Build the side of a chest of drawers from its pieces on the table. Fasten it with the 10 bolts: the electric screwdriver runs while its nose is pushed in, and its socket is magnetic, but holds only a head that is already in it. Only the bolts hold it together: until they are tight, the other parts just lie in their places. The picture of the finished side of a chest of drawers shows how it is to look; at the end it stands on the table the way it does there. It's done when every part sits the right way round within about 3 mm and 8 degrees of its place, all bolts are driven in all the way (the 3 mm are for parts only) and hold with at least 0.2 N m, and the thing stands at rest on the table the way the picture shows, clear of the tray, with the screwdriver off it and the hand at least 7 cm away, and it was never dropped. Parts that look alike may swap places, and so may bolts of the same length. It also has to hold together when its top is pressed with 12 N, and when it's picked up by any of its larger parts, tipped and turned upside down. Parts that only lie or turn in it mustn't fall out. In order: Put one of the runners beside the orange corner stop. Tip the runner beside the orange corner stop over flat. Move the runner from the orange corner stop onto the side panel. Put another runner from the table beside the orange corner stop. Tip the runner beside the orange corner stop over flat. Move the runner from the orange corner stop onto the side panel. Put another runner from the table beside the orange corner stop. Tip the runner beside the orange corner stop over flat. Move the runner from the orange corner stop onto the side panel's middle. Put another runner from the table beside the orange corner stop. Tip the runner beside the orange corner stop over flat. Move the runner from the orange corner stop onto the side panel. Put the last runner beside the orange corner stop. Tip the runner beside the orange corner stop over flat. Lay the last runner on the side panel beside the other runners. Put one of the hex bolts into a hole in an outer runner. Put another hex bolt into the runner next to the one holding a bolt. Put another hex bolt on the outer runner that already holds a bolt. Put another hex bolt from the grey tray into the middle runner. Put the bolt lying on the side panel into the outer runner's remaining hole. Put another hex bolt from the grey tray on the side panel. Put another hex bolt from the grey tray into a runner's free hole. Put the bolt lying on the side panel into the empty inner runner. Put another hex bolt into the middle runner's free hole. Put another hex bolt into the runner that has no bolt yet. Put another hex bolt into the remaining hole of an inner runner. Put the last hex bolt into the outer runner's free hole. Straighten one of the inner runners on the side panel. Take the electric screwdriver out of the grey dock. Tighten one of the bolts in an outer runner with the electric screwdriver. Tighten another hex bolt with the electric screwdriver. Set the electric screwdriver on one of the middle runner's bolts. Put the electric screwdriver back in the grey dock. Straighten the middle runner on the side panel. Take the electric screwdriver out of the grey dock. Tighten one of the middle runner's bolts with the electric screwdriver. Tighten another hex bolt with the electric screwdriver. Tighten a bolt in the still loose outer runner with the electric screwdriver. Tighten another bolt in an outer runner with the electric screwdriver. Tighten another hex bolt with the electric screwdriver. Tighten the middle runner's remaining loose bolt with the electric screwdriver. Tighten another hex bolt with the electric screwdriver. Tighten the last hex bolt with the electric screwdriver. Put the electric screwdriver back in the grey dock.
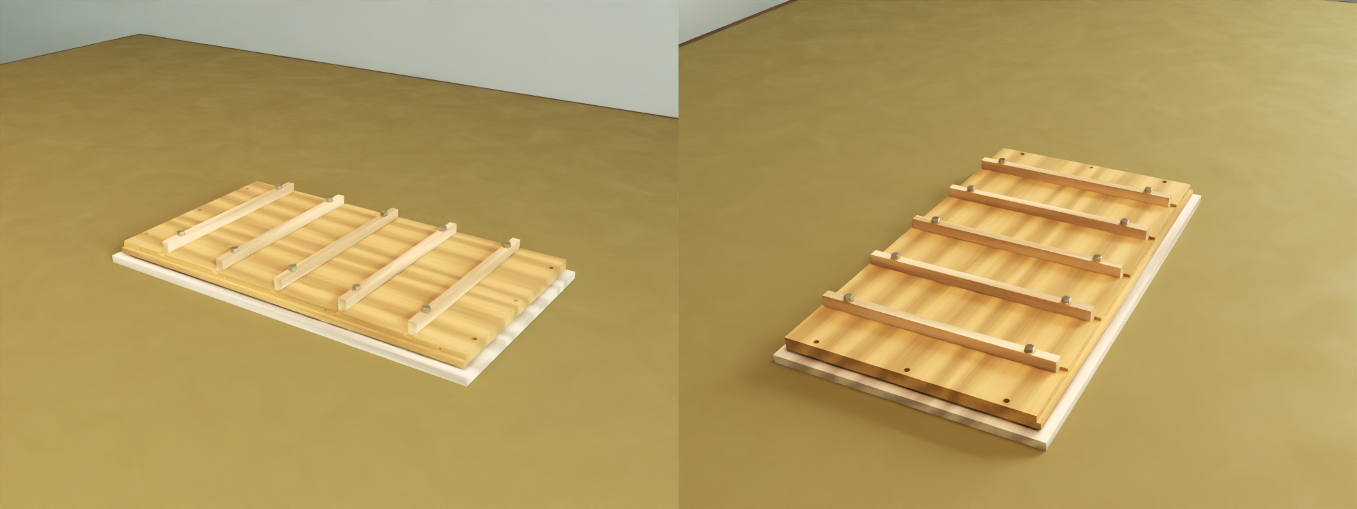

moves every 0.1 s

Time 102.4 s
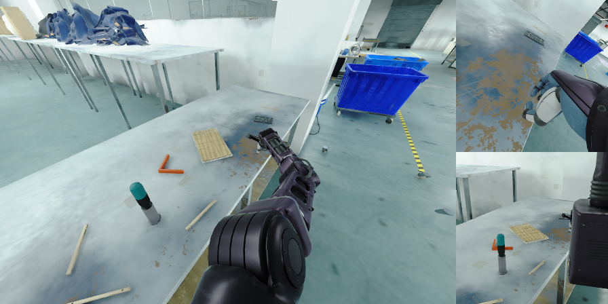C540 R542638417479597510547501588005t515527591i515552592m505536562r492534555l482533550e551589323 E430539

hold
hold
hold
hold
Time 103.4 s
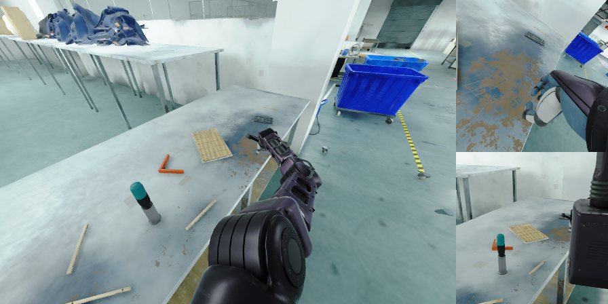C540 R542637416480597510547501588006t515526591i515553592m505536562r492534555l482533550e553590323 E430539

R482499476500489500500t500499500
R477498470500487500500
R472500465500484500500
R468501462500482500500
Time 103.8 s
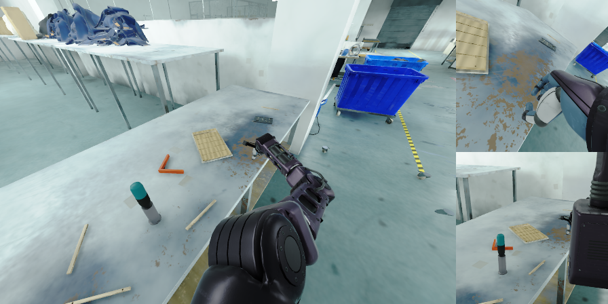C540 R532637404478597507529500596008t514524591i514555592m505536562r492534555l482533550e559594314 E430539

R466501461499482500500e515503480
R466500460499482500500
R466501460499481501500e506512481
R467502460500481501500
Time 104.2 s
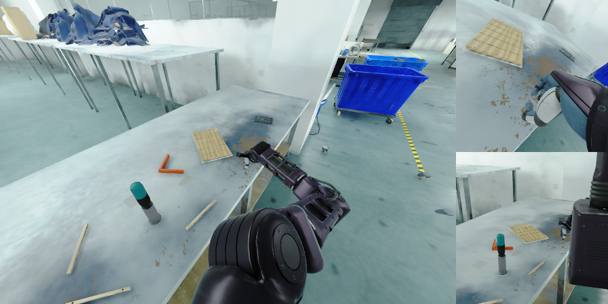C540 R521637390478598501507500600008t514524591i514555592m505536562r492534555l482533550e564597306 E430539

R468502461500482500500
R468501461499481500500
R468501460499481500500
R467502460499481500500e500507489
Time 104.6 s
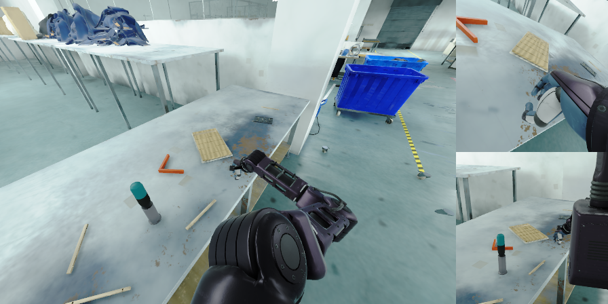C540 R508638374478598496480500598008t514524591i514555592m505536562r492534555l482533550e566599300 E430539

R467501461499482500500e496513489
R466500461500482501500
R465500461500481500500
R467500462499482500500
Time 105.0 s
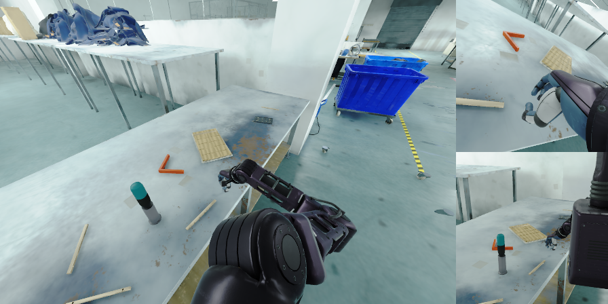C540 R493638355481598490453500588008t514524591i514555592m505536562r492534555l482533550e565603297 E430539

R468500462499482500500
R469500462500482500500
R472502466500484500500
R476505472499487500500
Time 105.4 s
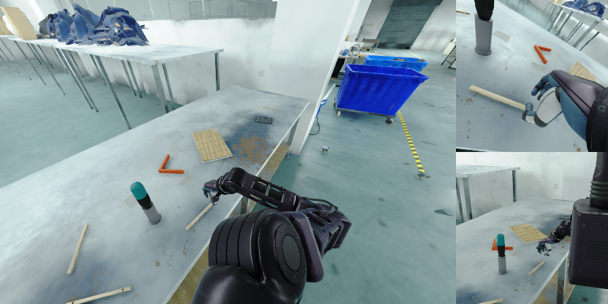C540 R480639340484598485432500574008t514524591i514555592m505536562r492534555l482533550e564603299 E430539

R482510480499490501500
R486513486500493501500
R492514492500496500500
R497513497
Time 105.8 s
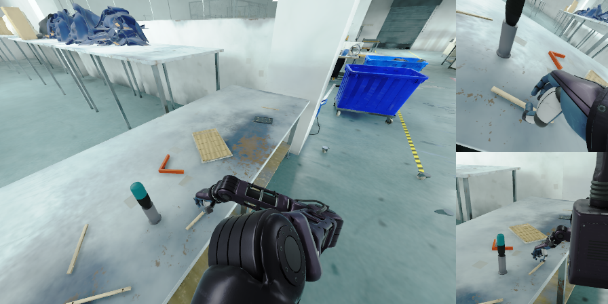C540 R475643333485597483425500566008t514524591i514555592m505536562r492534555l482533550e561605300 E430539

R499513499
R499511499
R500506499
hold
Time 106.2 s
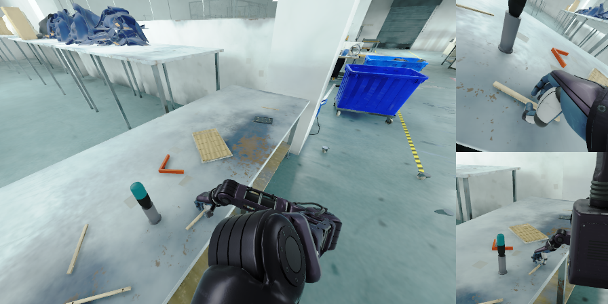C540 R475648333486597483425500566008t514524591i514555592m505536562r492534555l482533550e561607298 E430539

hold
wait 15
R499500500
R498503501
R497506502
